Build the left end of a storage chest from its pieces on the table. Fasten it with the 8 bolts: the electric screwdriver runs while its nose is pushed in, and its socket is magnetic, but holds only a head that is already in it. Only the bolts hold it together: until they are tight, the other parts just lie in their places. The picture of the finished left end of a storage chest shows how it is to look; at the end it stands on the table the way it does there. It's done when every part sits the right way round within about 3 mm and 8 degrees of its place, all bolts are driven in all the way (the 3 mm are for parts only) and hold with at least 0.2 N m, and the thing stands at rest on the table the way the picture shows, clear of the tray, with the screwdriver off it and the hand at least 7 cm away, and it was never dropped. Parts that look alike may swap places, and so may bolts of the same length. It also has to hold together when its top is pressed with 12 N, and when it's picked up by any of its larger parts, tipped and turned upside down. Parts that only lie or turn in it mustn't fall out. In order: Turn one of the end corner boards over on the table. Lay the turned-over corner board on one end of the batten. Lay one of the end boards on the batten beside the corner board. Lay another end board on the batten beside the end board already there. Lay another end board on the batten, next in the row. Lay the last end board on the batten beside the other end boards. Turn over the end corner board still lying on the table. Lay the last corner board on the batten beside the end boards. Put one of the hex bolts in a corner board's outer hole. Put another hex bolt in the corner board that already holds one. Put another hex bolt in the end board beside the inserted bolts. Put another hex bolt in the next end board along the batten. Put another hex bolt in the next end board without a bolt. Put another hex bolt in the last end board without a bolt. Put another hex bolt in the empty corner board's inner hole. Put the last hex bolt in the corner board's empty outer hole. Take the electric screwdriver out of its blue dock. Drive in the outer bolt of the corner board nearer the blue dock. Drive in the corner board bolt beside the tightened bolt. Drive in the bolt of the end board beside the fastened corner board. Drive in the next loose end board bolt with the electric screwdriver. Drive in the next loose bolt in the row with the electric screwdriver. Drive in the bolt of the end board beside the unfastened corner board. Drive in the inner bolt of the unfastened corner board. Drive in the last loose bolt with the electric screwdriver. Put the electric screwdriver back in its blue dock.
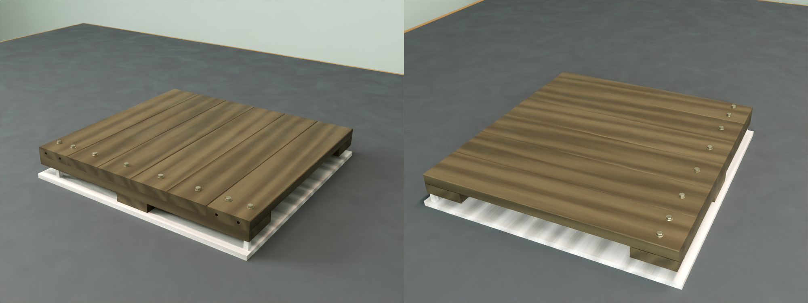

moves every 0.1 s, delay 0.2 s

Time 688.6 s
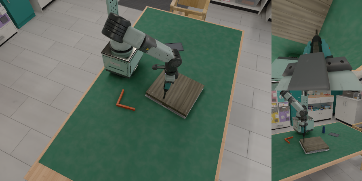C556 R547729414500600500493500400034e480624413

R499504501
hold
hold
hold
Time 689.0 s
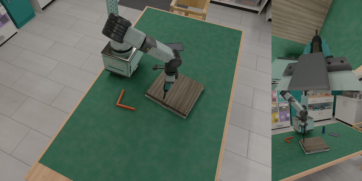C556 R547729414499600500493500400034e480625413

R500503501
R500504501
hold
hold
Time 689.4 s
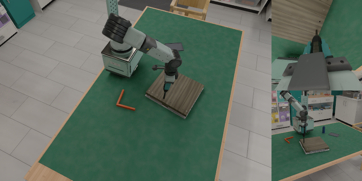C556 R547730414499600500493500400034e480625413

R500504501
hold
hold
hold
